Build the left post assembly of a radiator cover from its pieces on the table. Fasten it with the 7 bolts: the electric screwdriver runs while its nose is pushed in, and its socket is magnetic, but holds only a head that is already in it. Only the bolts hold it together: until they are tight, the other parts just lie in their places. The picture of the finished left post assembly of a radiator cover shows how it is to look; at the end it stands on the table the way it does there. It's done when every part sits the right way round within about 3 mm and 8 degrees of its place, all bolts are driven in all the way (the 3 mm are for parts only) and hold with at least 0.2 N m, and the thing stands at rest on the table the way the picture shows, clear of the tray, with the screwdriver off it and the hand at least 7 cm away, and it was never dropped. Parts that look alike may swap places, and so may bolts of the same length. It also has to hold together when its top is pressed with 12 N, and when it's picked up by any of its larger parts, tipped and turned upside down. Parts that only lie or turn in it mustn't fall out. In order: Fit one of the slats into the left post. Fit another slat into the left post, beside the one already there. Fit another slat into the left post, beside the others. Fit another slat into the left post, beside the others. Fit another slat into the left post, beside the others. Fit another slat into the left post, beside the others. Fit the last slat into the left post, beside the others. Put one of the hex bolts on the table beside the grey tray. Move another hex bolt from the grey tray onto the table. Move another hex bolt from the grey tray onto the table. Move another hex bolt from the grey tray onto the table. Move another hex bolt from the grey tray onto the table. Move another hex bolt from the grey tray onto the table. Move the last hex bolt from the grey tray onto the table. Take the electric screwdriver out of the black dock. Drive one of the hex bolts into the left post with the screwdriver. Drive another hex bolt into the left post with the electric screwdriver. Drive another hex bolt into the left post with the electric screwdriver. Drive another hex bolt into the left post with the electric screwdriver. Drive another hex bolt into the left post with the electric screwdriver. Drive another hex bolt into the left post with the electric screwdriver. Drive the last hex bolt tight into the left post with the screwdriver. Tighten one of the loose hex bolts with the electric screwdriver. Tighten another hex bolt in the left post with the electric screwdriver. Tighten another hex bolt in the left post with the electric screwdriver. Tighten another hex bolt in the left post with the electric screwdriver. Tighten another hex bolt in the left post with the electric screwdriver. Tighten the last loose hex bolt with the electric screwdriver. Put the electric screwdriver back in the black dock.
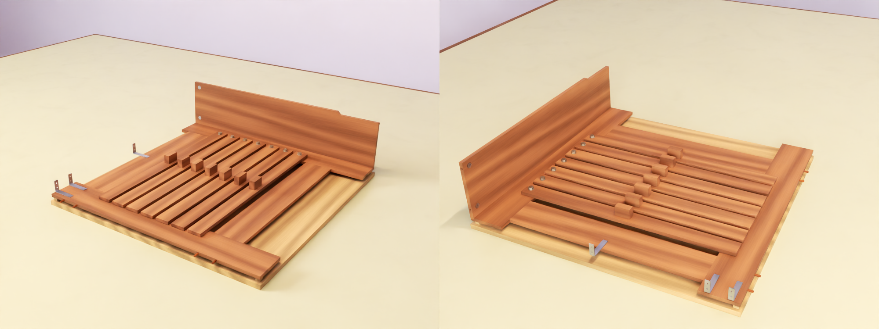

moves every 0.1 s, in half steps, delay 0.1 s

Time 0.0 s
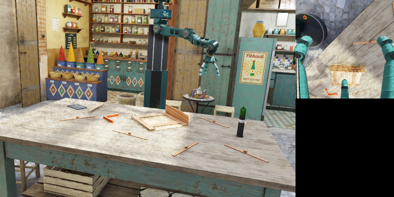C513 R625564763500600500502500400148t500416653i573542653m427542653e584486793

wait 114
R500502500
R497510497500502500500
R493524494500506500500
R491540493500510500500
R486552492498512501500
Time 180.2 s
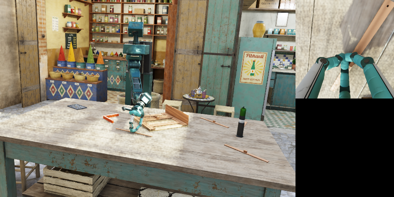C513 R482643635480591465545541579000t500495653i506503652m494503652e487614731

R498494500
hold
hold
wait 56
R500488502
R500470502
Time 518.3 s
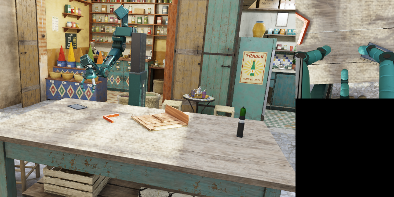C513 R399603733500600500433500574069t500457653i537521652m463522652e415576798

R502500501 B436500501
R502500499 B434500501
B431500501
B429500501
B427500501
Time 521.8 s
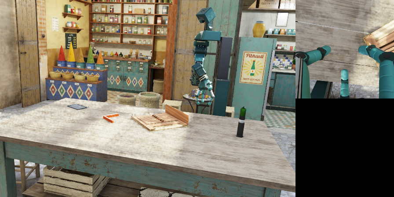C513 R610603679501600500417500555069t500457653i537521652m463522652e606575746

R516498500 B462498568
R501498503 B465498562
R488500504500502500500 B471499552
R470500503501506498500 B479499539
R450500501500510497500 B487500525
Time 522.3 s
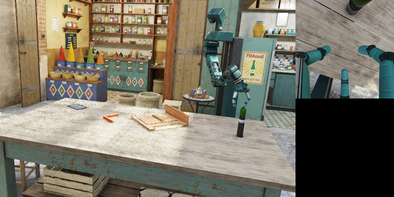C513 R668603677499600500405499530069t500457653i537521652m463522652e647575741

R436500500498512499500
R435500501500512500500
R449500500501510499500
R472500499500506500500
R490500499
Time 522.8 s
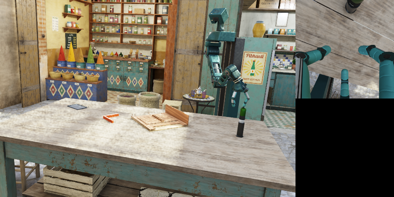C513 R660603677501600500407501537069t500457653i537521652m463522652e642576742

hold
hold
hold
hold
hold
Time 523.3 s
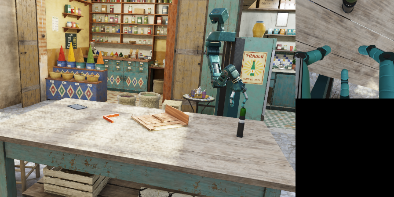C513 R659603677500600500407500537069t500457653i537521652m463522652e642576742

hold
hold
hold
hold
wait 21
R500494500
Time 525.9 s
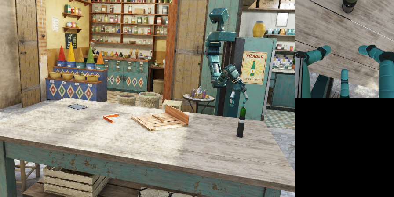C513 R659603677500600500407500537069t500457653i537521652m463522652e642576742

R499478499
R500460494500504500500
R502442480501514501500
R504430466501522501500
R505420453503530500500
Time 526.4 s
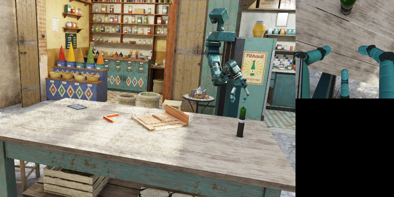C513 R659591673499600500411499545069t500457653i537521652m463522652e643569736

R506416449503534500500
R503412449501536501500
R500410452499534501500
R501410457497532500500
R501412463497532500500
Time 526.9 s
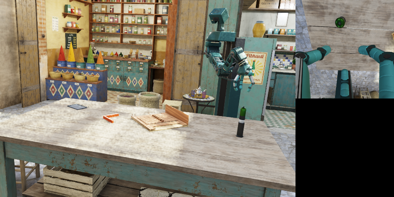C513 R660570661499600502427498569069t500457653i537521652m463522652e645551727

R499418465497530500500
R500428467497528500500
R500438473497524500500
R500448479497518500500
R501462484497514500500
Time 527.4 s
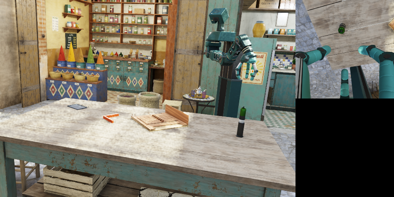C513 R660550652500600501447499585069t500457653i537521652m463522652e647530722

R500476492497510500500
R500488497
hold
hold
hold
R500500500
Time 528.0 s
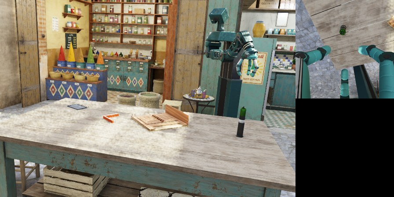C513 R660546651500600500452500588069t500457653i537521652m463522652e648524722

hold
R500504500
R500514500
R500530500
R500544500
R499556501e500560500
R500562500e500568497
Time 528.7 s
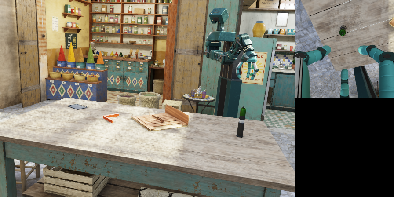C513 R660553651500600500452500588069t500457653i537521652m463522652e648532722

R500562500e501566496
R500554500e500560494
R500546500e500554494
R500534500e501542493
R500520500e501526493
